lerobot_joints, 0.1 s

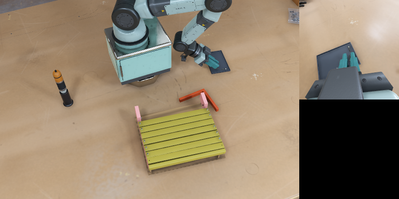R joints -62 69 13 141 8 -80 -11, 118 348 37, 30 70 -65, 92 -40 0, 12. Camera 1105 -281 1219, -60 17 -78, 33 94 -5
{"j1.pos": -61.5, "j2.pos": 69.3, "j3.pos": 13.2, "j4.pos": 141.2, "j5.pos": 7.6, "j6.pos": -79.9, "j7.pos": -11.1, "grip.pos": 13}

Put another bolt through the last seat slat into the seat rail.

{"j1.pos": -61.7, "j2.pos": 70.8, "j3.pos": 13.0, "j4.pos": 140.4, "j5.pos": 7.2, "j6.pos": -81.1, "j7.pos": -11.1, "grip.pos": 13}
